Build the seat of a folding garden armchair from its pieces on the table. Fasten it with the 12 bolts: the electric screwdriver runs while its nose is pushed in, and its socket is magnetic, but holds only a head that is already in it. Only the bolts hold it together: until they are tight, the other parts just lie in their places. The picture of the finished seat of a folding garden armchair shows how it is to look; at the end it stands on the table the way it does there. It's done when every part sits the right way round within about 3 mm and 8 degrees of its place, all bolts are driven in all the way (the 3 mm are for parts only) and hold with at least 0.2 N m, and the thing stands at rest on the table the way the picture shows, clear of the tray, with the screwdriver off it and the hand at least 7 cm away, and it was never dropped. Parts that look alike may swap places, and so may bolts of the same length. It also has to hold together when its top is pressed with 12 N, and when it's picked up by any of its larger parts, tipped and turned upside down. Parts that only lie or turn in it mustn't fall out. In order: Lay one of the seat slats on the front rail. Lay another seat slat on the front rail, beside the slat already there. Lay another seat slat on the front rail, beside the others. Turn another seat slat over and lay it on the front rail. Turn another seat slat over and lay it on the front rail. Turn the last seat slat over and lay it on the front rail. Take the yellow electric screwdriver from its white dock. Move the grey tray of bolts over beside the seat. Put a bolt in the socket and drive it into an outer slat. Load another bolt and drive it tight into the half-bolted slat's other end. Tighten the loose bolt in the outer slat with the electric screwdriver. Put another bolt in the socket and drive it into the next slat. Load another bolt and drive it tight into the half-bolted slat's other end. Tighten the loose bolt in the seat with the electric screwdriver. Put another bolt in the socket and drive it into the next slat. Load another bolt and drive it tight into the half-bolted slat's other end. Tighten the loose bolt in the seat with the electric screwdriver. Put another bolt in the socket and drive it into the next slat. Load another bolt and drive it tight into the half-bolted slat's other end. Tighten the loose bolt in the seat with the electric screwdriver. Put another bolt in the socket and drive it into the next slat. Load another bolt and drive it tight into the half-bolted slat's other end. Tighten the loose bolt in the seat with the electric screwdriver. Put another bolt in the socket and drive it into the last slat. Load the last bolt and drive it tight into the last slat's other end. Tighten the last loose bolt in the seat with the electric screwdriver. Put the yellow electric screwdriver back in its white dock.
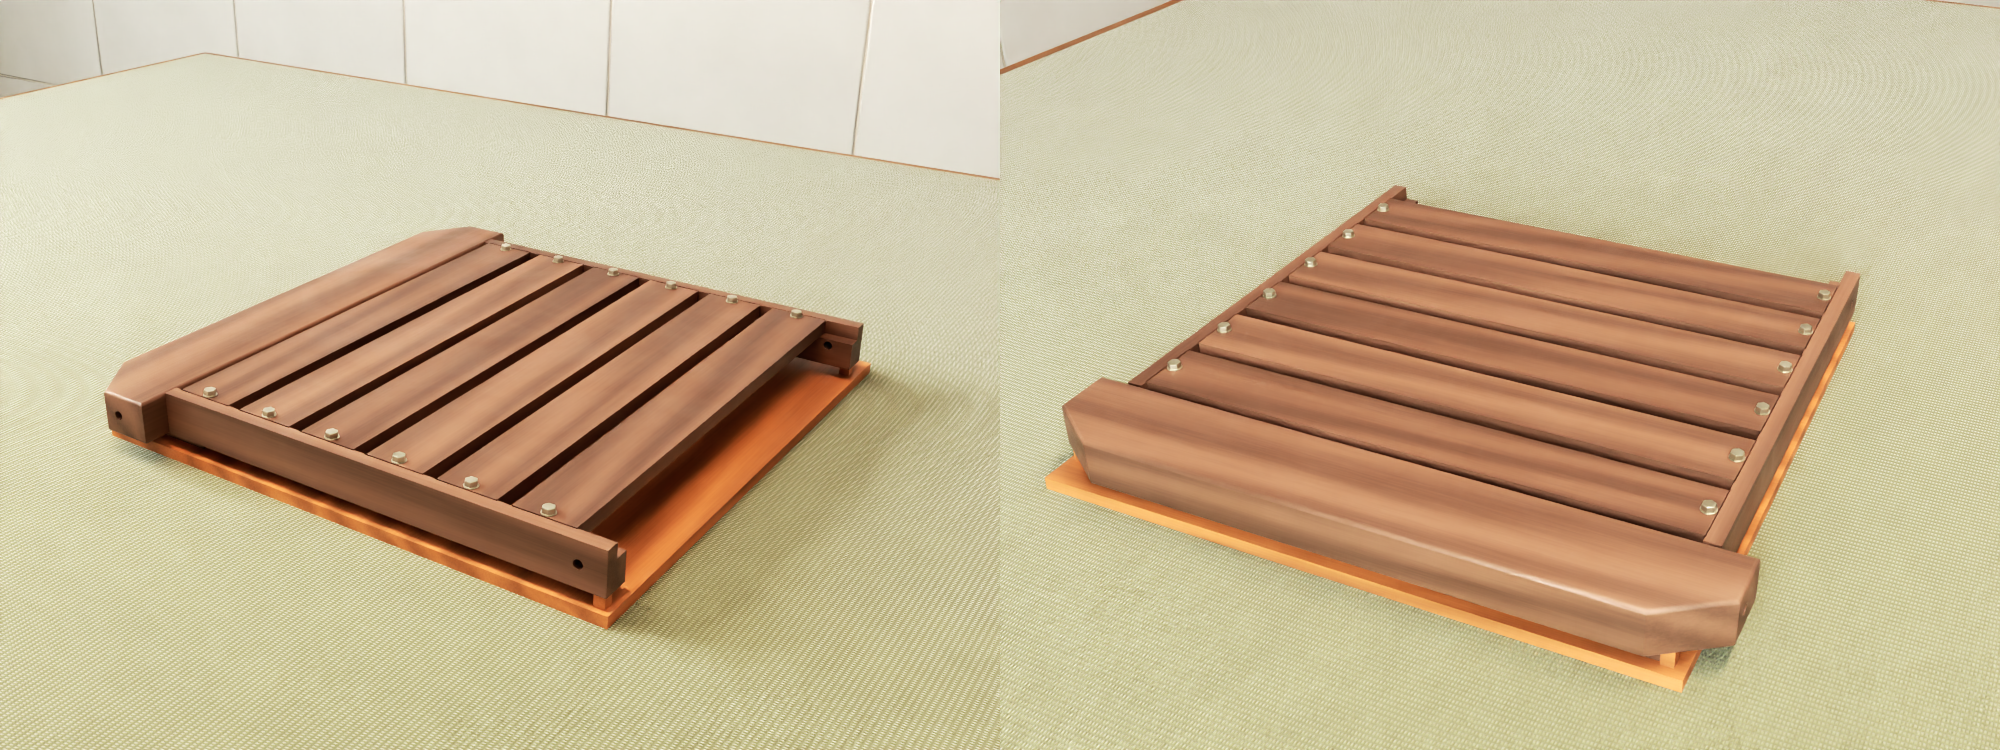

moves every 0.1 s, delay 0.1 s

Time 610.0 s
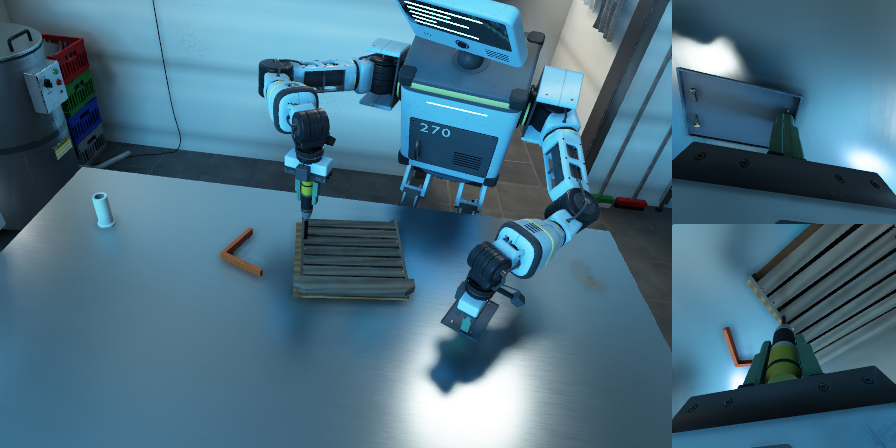C539 R496693509500600500593500464032e469643581 L597734444500600500441500419000e658676490

hold
hold
hold
hold
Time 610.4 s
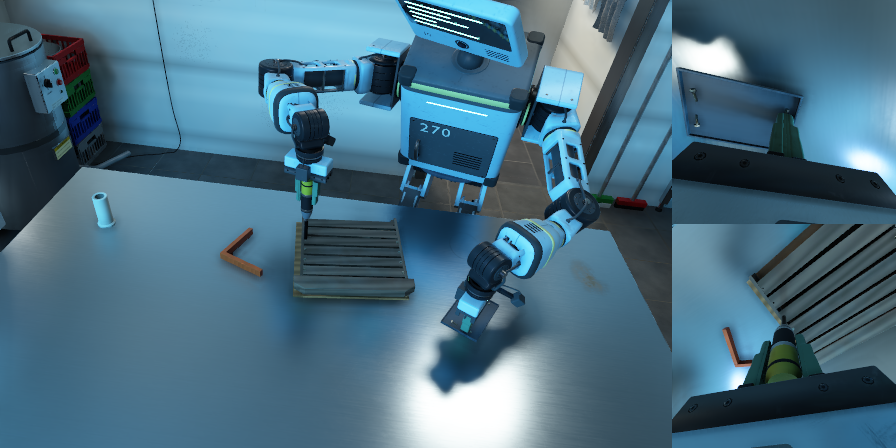C539 R496693509500600500593500464032e469643581 L597734444500600500441500419000e658676490

hold
hold
hold
L501504500
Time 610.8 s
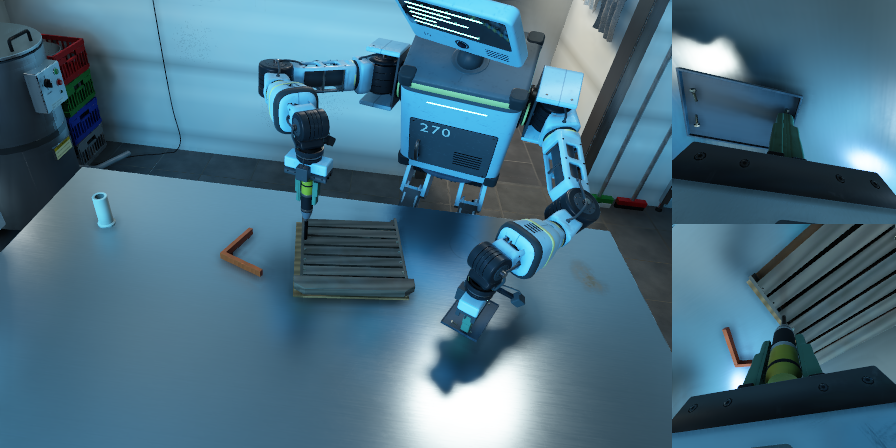C539 R496693509500600500593500464032e469643581 L597734444500600500441500419000e658676490

R500505500 L501502500
L501499500
L501497500
L500496500
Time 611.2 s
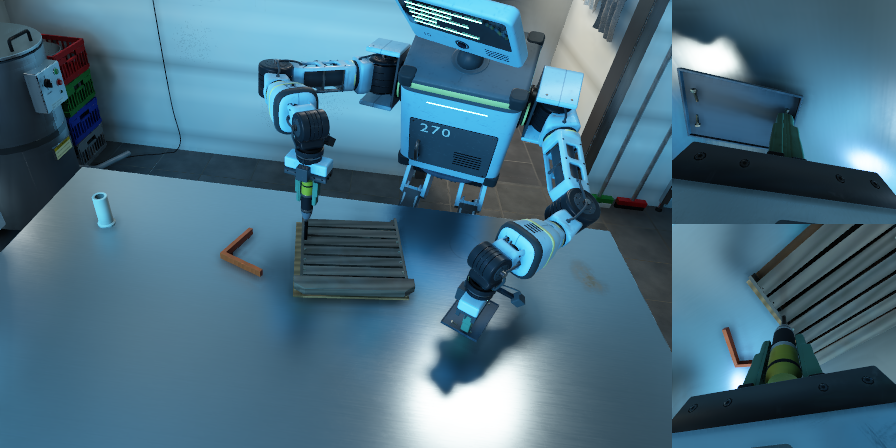C539 R496694509500600500593500464032e469643581 L597734444500600500441500419000e659676489

hold
L499498500500500500511
R500505499 L499495500
L498493501
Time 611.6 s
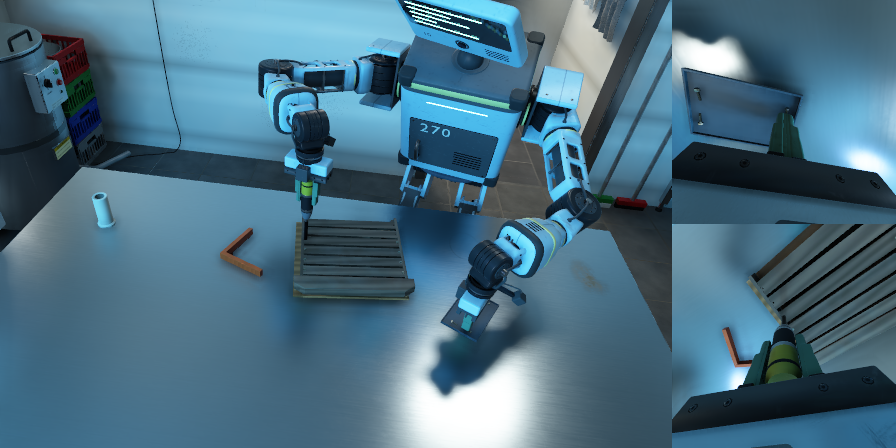C539 R496694509500600500593500464032e469643581 L597732444500600500441500419011e659675489

L498492501
L498494500
hold
L499500500
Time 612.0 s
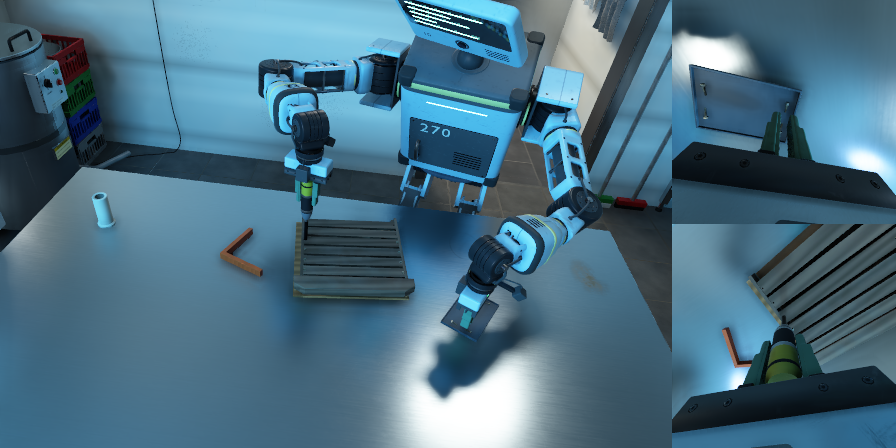C539 R496694509500600501593500464032e469643581 L596729444500600500441500419011e659674489

hold
R500505500
hold
hold
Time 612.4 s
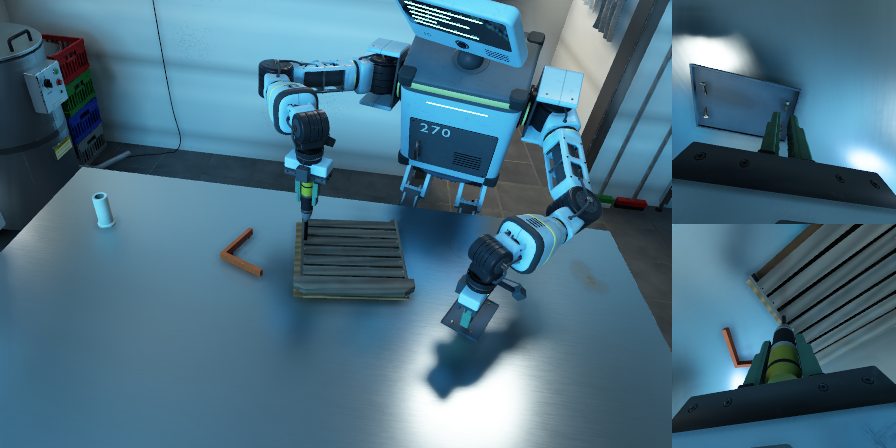C539 R496694509500600500593500464032e469643581 L596729444500600500441500419011e659674489

hold
hold
hold
hold
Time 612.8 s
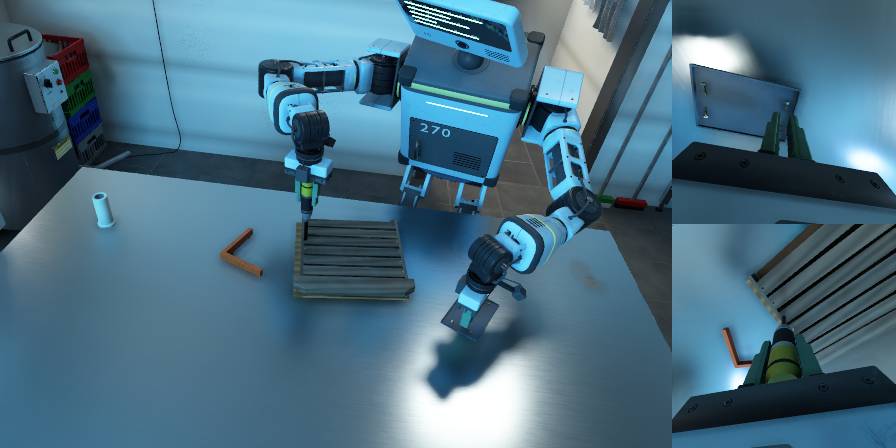C539 R496694509500600500593500464032e469643581 L596729444500600500441500419011e659674489

R500505500
hold
hold
hold
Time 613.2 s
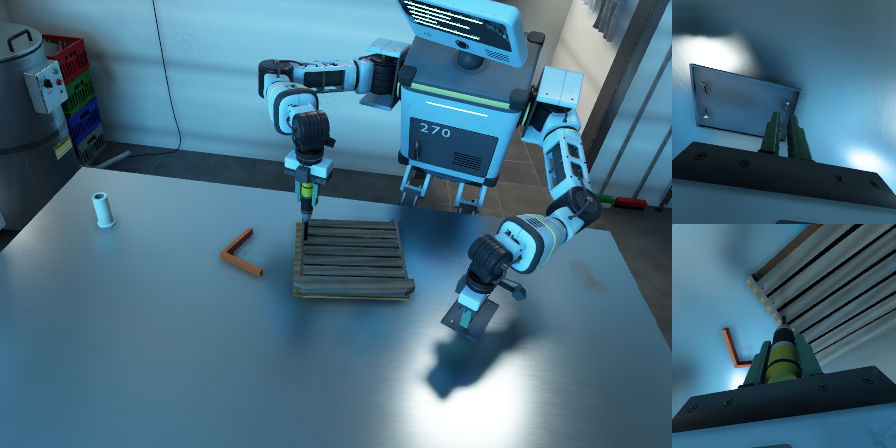C539 R496694509500600500593500464032e469643581 L596729444500600500441500419011e659674489

hold
hold
hold
hold
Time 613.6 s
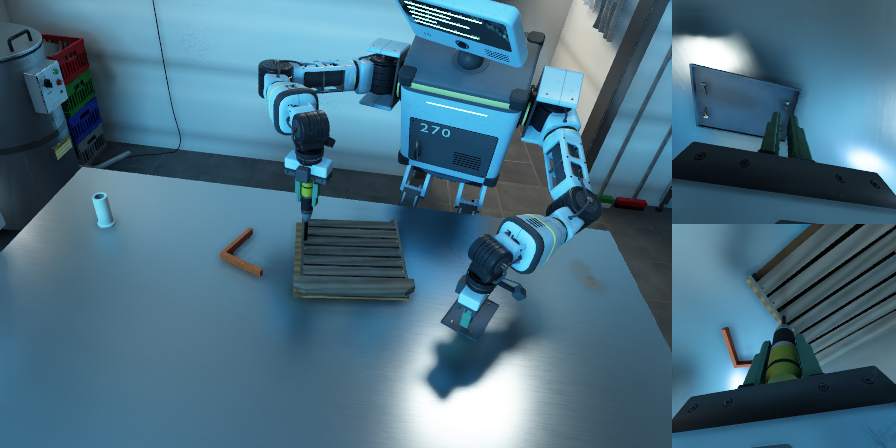C539 R496694509500600500593500464032e469643581 L596729444500600500441500419011e659674489

hold
hold
hold
hold
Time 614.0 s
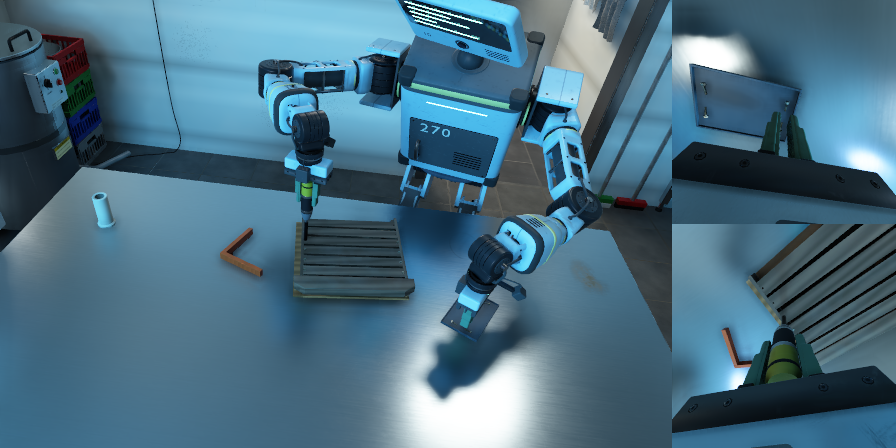C539 R496694509500600500593500464032e469643581 L596729444500600500441500419011e659674489

hold
hold
hold
hold
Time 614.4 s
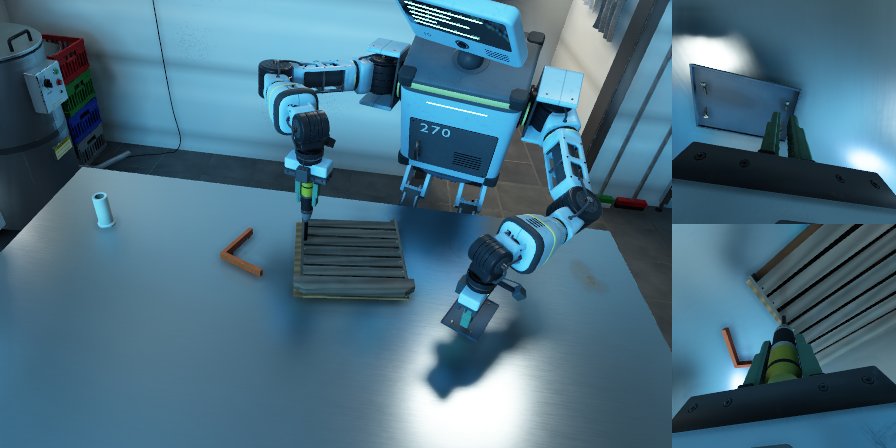C539 R496694509500600500593500464032e469643581 L596729444500600500441500419011e659674489

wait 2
R500504499500499500500
R500504499500497500500
R500491500500497500500
R500469500e501485501
R506463500 Le502499499
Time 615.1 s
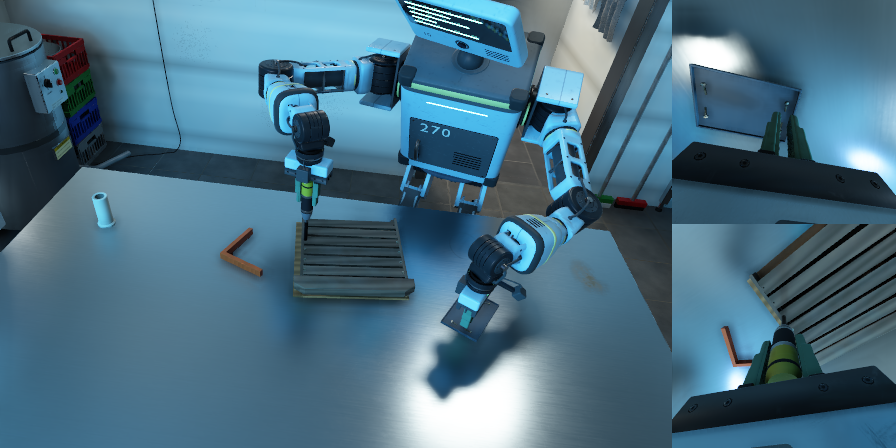C539 R496692509500600501594500467032e470641581 L596730444500600500441500419011e659674489

R517478500e503489495
R529498502
R539498501
R547502503500501499500
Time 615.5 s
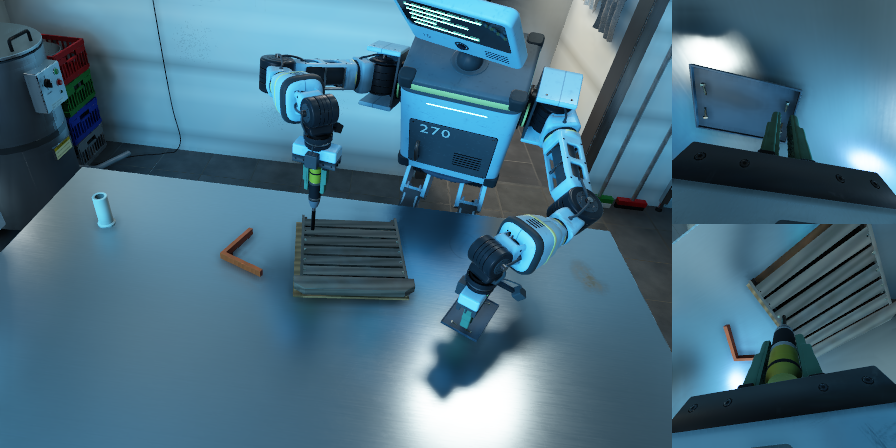C539 R505684509500600500594500467032e472638577 L596729444500600500441500419011e659674488

R550501503e512496480
R552501502 Le501501500
R552501502500501500500e517494474
R552503503
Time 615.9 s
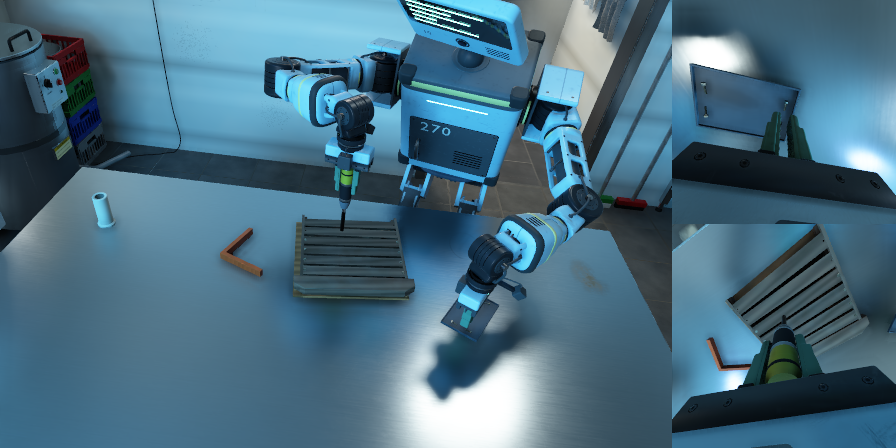C539 R529686511500600501594500466032e478638567 L596731444500600501441501419011e659675488

R551497501499501500500
R550502502
R549503502
R544505502500501500500e525497476
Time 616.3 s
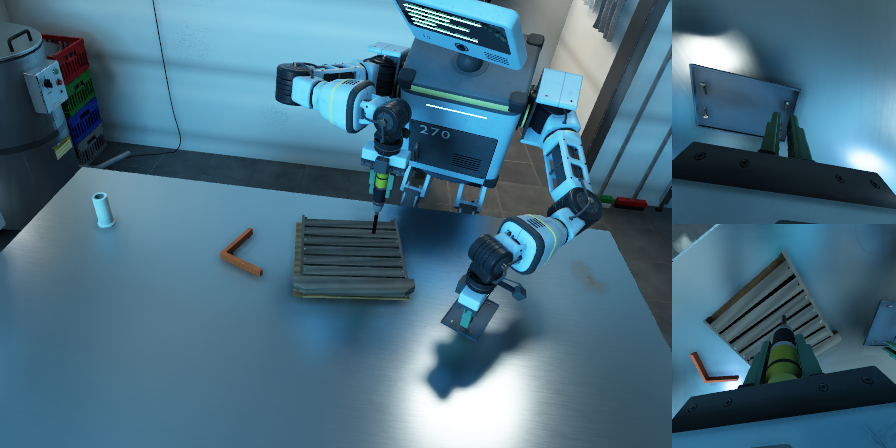C539 R548686511500600500594500465032e488636555 L596729444500600500441500419011e659675488

R534510502
R520512501
R507511500 L500499500
R501510500
